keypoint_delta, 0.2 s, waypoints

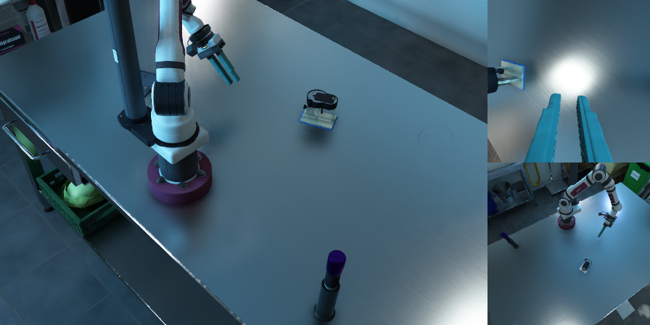R -25 1005 1287, 56 79 -26, -74 61 28, 18. Camera 1102, 1 73 69, 100 -1 0

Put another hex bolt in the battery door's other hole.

R463501508472523500477514520
